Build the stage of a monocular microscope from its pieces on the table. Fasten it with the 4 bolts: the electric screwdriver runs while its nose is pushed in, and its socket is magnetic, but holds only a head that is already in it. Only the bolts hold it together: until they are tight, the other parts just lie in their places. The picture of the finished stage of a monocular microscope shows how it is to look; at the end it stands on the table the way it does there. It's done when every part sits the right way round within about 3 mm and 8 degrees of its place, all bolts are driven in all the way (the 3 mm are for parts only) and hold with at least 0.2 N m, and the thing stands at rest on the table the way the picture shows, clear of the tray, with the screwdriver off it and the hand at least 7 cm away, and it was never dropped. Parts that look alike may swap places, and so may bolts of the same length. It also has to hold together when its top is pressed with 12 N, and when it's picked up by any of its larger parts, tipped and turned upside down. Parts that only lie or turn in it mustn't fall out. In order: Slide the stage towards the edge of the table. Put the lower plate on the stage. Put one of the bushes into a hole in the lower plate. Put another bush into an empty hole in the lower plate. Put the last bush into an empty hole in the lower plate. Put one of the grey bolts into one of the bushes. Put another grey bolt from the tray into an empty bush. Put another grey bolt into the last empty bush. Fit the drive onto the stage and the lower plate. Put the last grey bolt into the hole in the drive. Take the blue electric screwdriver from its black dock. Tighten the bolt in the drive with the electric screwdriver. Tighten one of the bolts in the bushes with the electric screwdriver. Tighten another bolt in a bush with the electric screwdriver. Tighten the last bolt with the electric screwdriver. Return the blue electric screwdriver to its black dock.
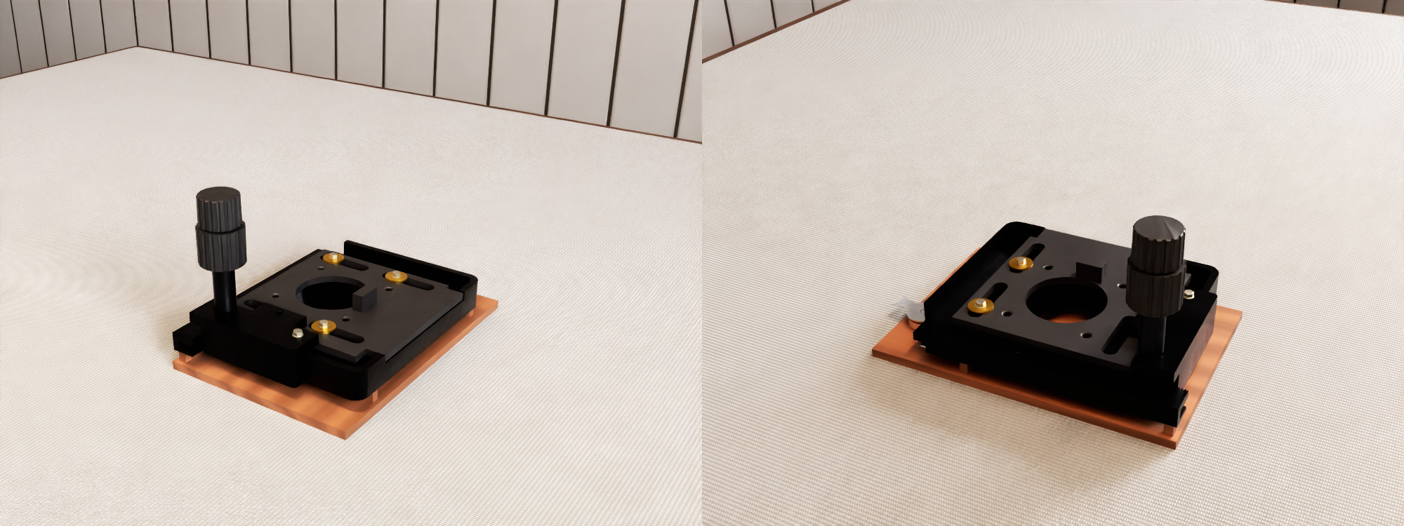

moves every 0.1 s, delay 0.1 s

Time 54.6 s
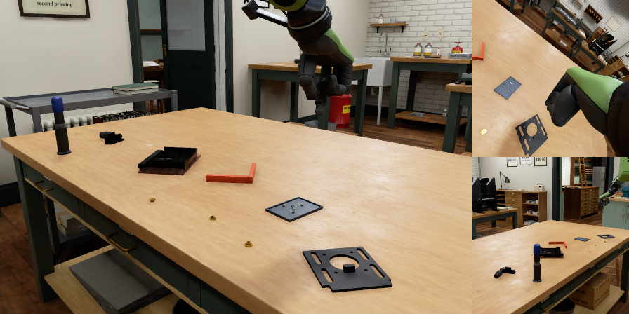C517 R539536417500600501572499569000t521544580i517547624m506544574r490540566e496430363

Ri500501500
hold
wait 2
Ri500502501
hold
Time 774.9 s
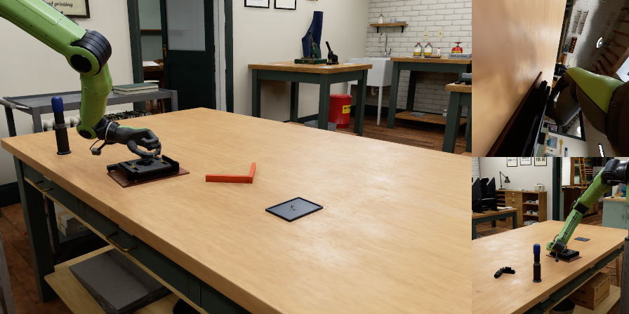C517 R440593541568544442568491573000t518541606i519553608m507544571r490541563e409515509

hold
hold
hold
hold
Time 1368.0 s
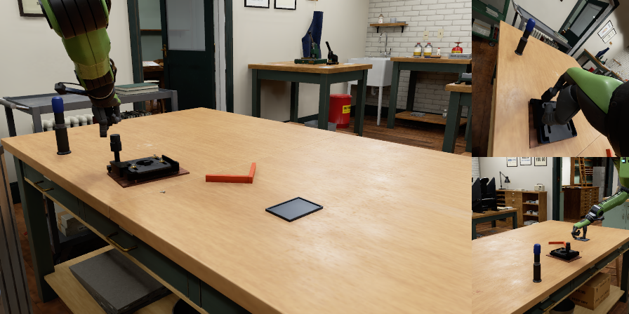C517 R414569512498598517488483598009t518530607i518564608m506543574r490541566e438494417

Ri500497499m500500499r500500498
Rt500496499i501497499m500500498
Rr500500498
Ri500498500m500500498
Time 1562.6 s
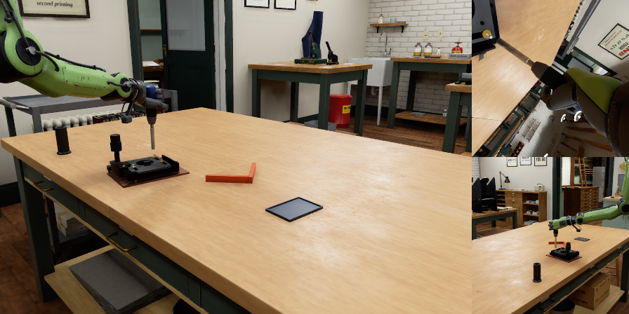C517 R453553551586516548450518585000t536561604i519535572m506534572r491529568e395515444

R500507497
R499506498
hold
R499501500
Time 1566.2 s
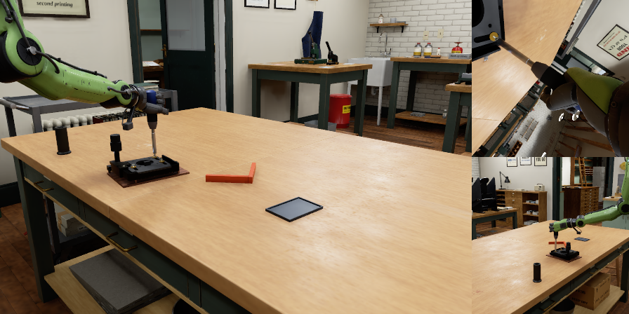C517 R453556550586514548450517585000t536561604i520535572m506533572r491529568e395515445

R499502500i500510485m499509483
R498501500
R498500500
R498500499
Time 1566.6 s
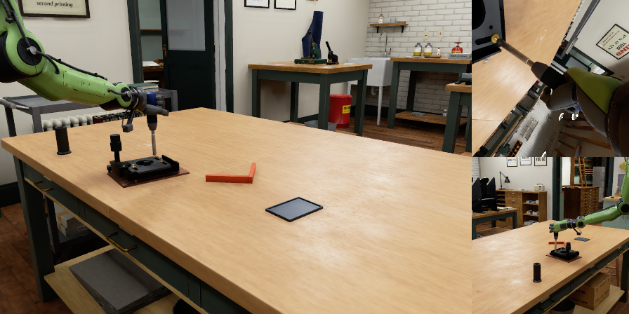C517 R453557550586514549450516585000t536561604i520535572m505534572r491529568e395515445

hold
R499500499
R499501500
R500502500
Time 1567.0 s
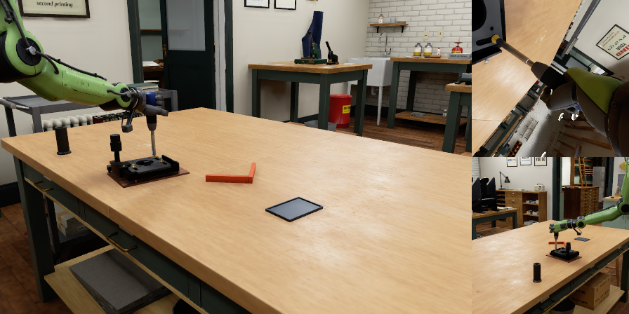C517 R452557550586514549450516585000t536561604i520535572m505534572r491529568e395515445

R500503501m500508482
hold
R501503500
R501503500500500500500m501508482
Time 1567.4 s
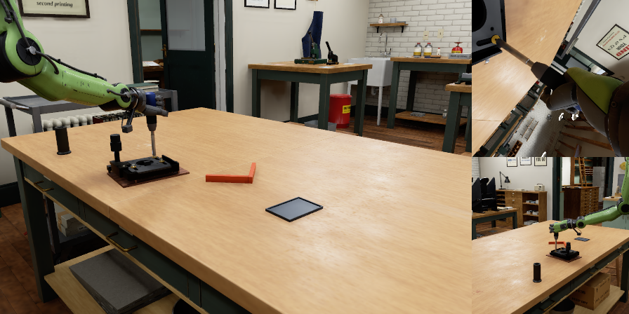C517 R452558550586514548450516585000t536561604i520535572m505534572r491529568e395515446

hold
hold
R501504500
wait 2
R501504500
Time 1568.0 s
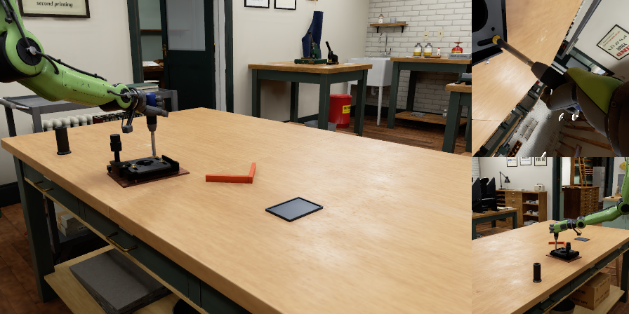C517 R452558550586514548450516585000t536561604i520535572m506534572r491529568e395515446

hold
hold
hold
R501504500
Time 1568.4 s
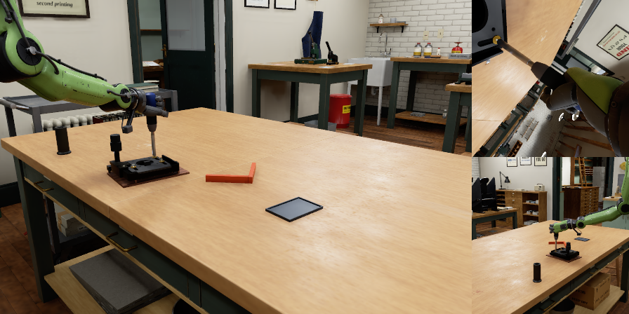C517 R452558550586514548450516585000t536561604i520535572m506534572r491529568e395515446

hold
R500504501m500508482
hold
R501504500
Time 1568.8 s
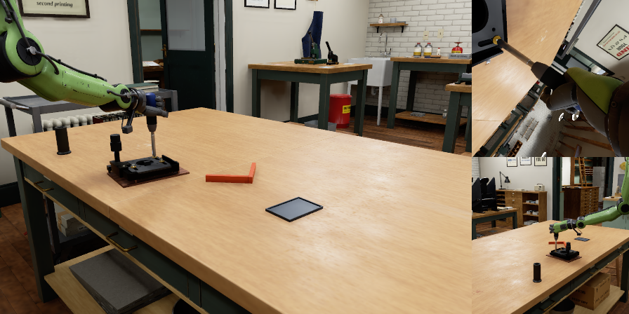C517 R452558550586514548450516585000t536561604i520535572m505534572r491529568e395515446

hold
hold
hold
hold
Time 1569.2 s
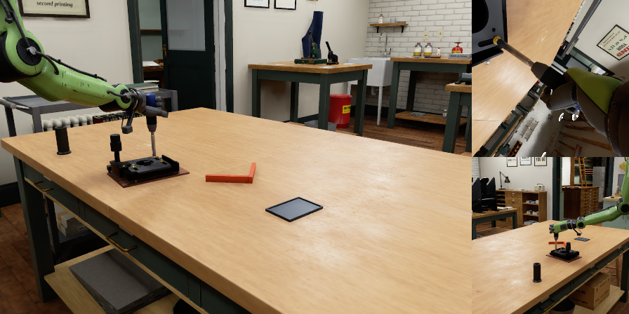C517 R452558550586514548450516585000t536561604i520535572m505534572r491529568e395515446

hold
hold
hold
hold
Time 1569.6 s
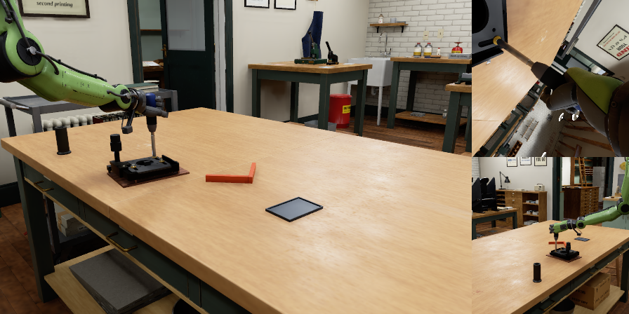C517 R452558550586514548450516585000t536561604i520535572m505534572r491529568e395515446

hold
hold
hold
hold
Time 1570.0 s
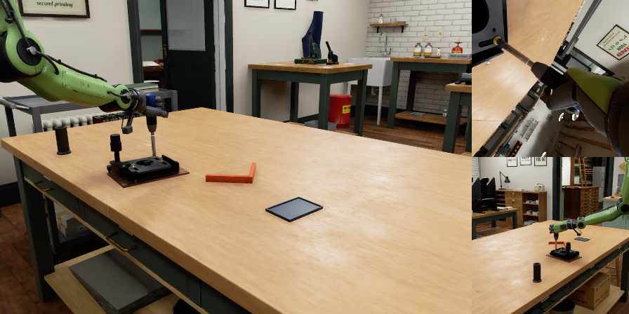C517 R452558550586514548450516585000t536561604i520535572m505534572r491529568e395515446

hold
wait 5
Rm501508481
hold
hold
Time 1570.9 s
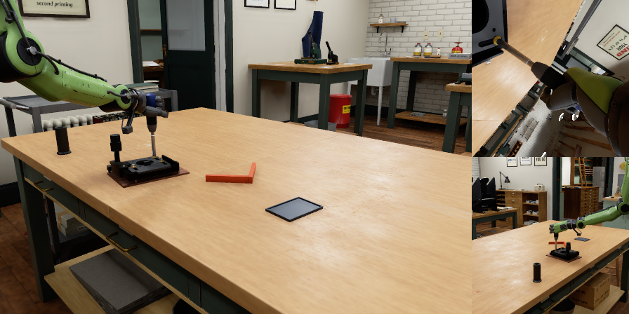C517 R452558550586514548450516585000t536561604i520535572m506534572r491529568e395515446

hold
hold
hold
hold
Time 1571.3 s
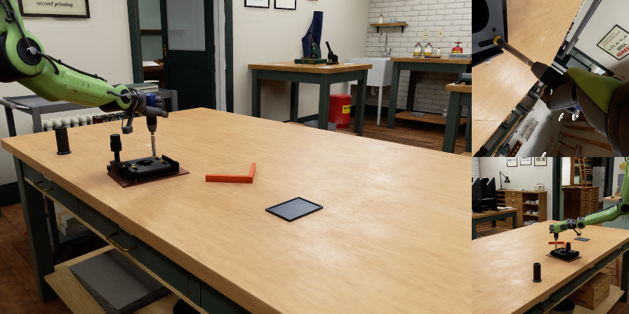C517 R452558550586514548450516585000t536561604i520535572m506533572r491529568e395515446

hold
hold
Rm500509482
hold
R501504500i500510486
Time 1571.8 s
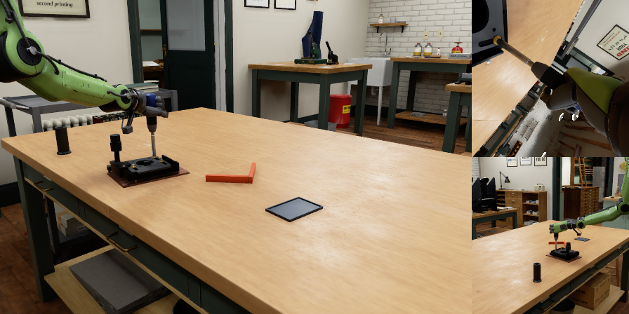C517 R452558550586514548450516585000t536561604i520535572m506533572r491529568e395515446

R501505500m500509483
R501506500
R501506500
R502506500
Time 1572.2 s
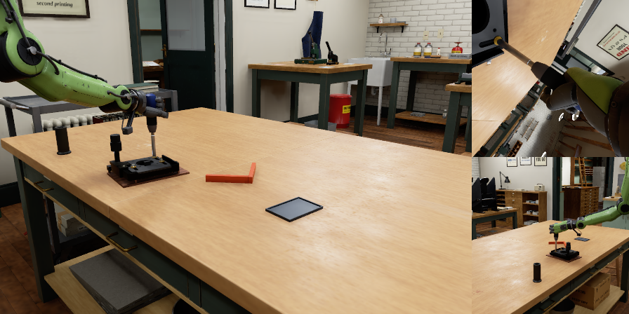C517 R452559550586514548450516585000t536561604i520535572m506533572r491529568e395515447

R502507500
hold
R502506500
R503506500500500500500
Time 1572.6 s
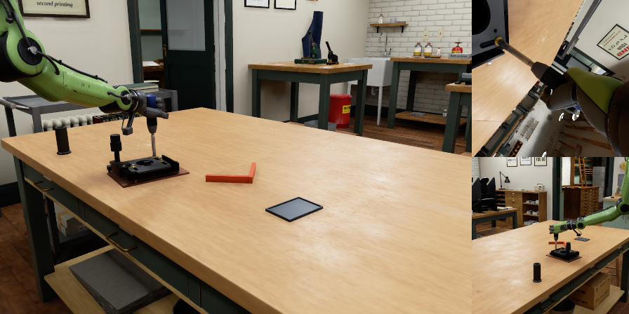C517 R453559550586514548450516585000t536561604i520535572m506533572r491529568e395515447

hold
Rr500511482
Rm500509484
hold
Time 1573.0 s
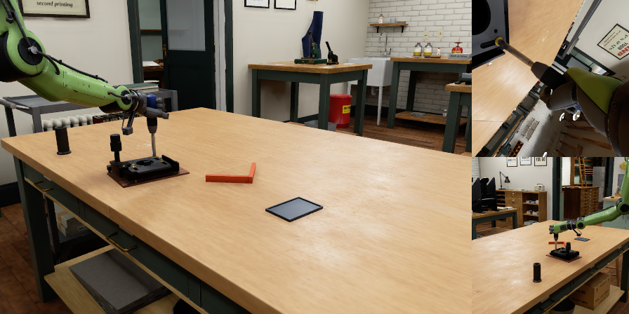C517 R453559550586515548450516585000t536561604i520535572m506533572r492529568e395515447

hold
hold
hold
hold
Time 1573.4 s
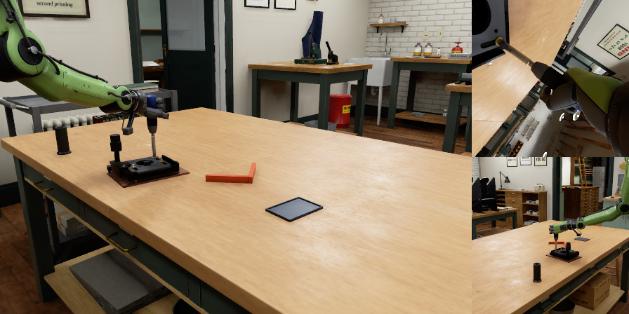C517 R453559550586515548450516585000t536561604i520535572m505534572r492529568e395515447

Rr499511483
hold
hold
hold
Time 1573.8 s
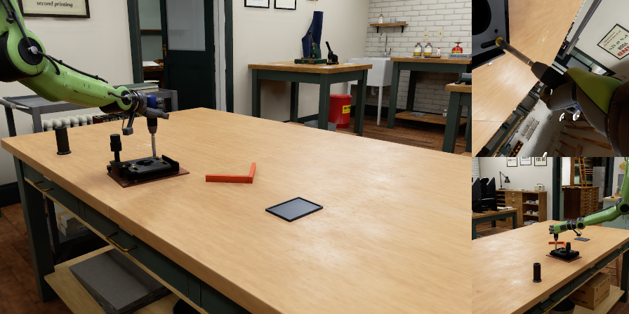C517 R453560550586515548450516585000t536561604i520535572m505534572r491529568e395515447

hold
hold
Rm500508483
Rr499510482
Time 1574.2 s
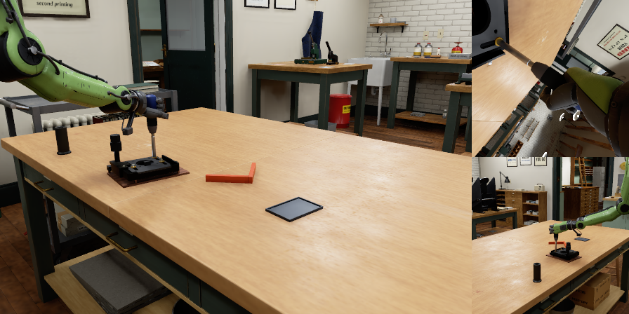C517 R452559550586515548450516585000t535562604i519535572m505534572r491530568e395515447

hold
hold
Rm500508482
hold
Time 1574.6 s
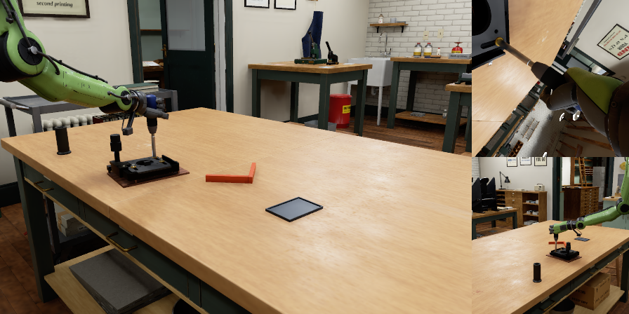C517 R453560550586515548450516585000t535562604i519535572m505534572r491529568e395515447

hold
hold
hold
hold
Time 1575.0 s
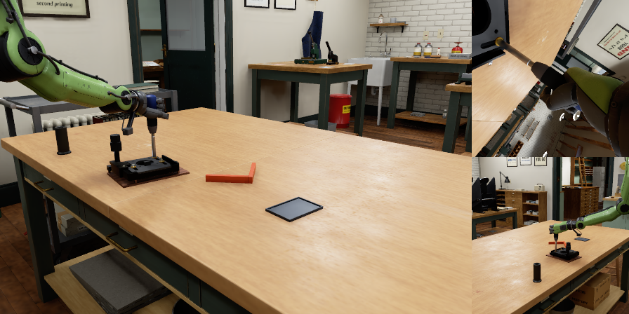C517 R453560550586515548450516585000t535562604i519535572m505533572r491530568e395515447

hold
Ri500509485
hold
hold
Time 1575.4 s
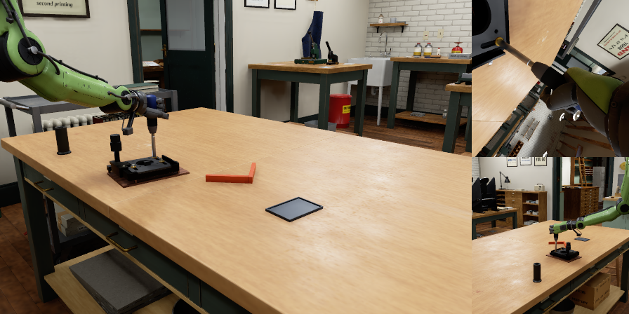C517 R453560550586515548450516585000t535562604i519535572m505533572r491529568e395515447

hold
hold
Rr499510482
hold
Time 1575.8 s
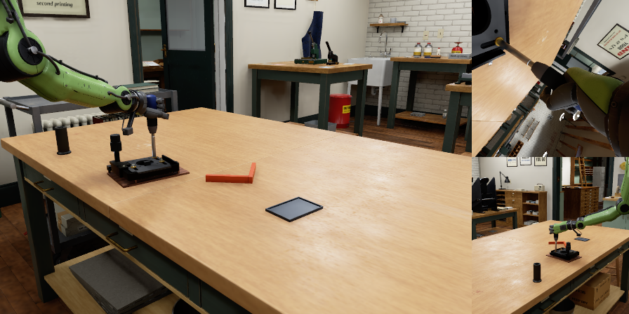C517 R453560550586515548450516585000t535562604i519535572m505533572r491529568e395515447

hold
hold
Rm501509483
hold
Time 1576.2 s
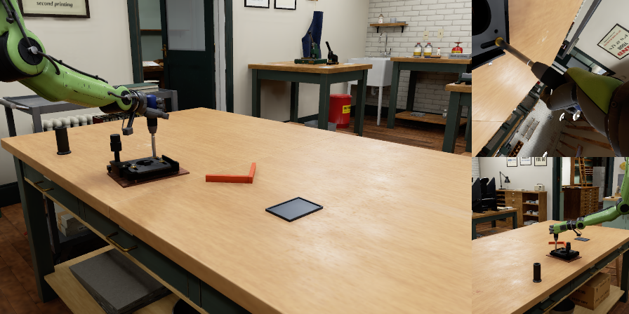C517 R453560550586515548450516585000t535562604i519535572m505533572r491529568e395515447

hold
hold
hold
hold
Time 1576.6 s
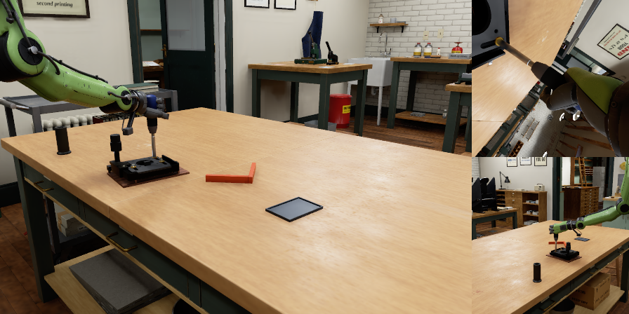C517 R453560550586515548450516585000t535562604i519535572m506533572r491529568e395515447

hold
Rm500509484
hold
hold
